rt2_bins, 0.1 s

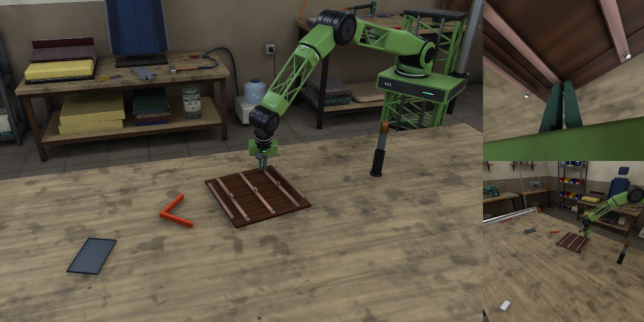R 1047 -181 9, -9 -9 -99, 69 -72 0, 6. Base. Camera 2155 711 874, -64 -58 -50, -67 74 -1

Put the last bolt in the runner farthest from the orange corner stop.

0 128 128 128 129 127 104 255 128 128 128
